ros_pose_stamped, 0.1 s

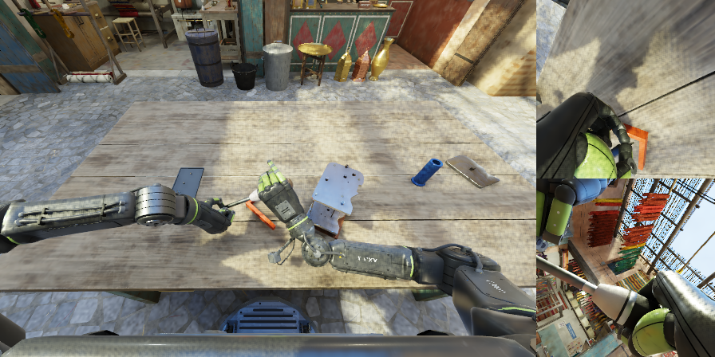R 439 10 167, 95 26 -15, -2 55 83, 0, tips 15 43 122, 21 49 125, 4 44 121, -12 47 122, -27 89 109. L 397 126 84, 83 -31 -46, 55 41 73, 0, tips 17 -39 106, 19 -51 108, 6 -45 63, -10 -43 56, -22 -41 51. Base. Head 0 50. Camera 99 1 571, 64 0 -77, 0 -100 0
right_pose: {position: {x: 0.4387, y: 0.0097, z: 0.1669}, orientation: {x: 0.273, y: 0.709, z: 0.386, w: 0.523}}
right_gripper: {position: 0.0000}
right_thumb: {thumb_x: 0.0150, thumb_y: 0.0430, thumb_z: 0.1220}
right_index: {index_x: 0.0211, index_y: 0.0492, index_z: 0.1251}
right_middle: {middle_x: 0.0041, middle_y: 0.0442, middle_z: 0.1211}
right_ring: {ring_x: -0.0120, ring_y: 0.0472, ring_z: 0.1218}
right_little: {little_x: -0.0275, little_y: 0.0891, little_z: 0.1092}
left_pose: {position: {x: 0.3972, y: 0.1262, z: 0.0843}, orientation: {x: 0.523, y: 0.677, z: 0.155, w: 0.494}}
left_gripper: {position: 0.0000}
left_thumb: {thumb_x: 0.0171, thumb_y: -0.0388, thumb_z: 0.1061}
left_index: {index_x: 0.0192, index_y: -0.0514, index_z: 0.1077}
left_middle: {middle_x: 0.0065, middle_y: -0.0451, middle_z: 0.0630}
left_ring: {ring_x: -0.0101, ring_y: -0.0428, ring_z: 0.0561}
left_little: {little_x: -0.0222, little_y: -0.0414, little_z: 0.0513}
base: {forward: 0.0000, left: 0.0000, turn_left: 0.000}
head: {pan: 0.001, tilt: 0.872}

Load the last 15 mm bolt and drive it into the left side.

right_pose: {position: {x: 0.4386, y: 0.0098, z: 0.1670}, orientation: {x: 0.274, y: 0.710, z: 0.385, w: 0.522}}
right_thumb: {thumb_x: 0.0209, thumb_y: 0.0641, thumb_z: 0.1130}
right_index: {index_x: 0.0181, index_y: 0.0223, index_z: 0.1092}
right_middle: {middle_x: 0.0043, middle_y: 0.0434, middle_z: 0.1206}
right_ring: {ring_x: -0.0120, ring_y: 0.0474, ring_z: 0.1219}
right_little: {little_x: -0.0272, little_y: 0.0892, little_z: 0.1095}
left_pose: {position: {x: 0.3974, y: 0.1274, z: 0.0845}, orientation: {x: 0.516, y: 0.697, z: 0.177, w: 0.465}}
left_thumb: {thumb_x: 0.0166, thumb_y: -0.0428, thumb_z: 0.1041}
left_index: {index_x: 0.0199, index_y: -0.0470, index_z: 0.1051}
left_middle: {middle_x: 0.0065, middle_y: -0.0451, middle_z: 0.0636}
left_ring: {ring_x: -0.0102, ring_y: -0.0430, ring_z: 0.0559}
left_little: {little_x: -0.0214, little_y: -0.0414, little_z: 0.0514}
base: {forward: 0.0000, left: 0.0001, turn_left: 0.000}
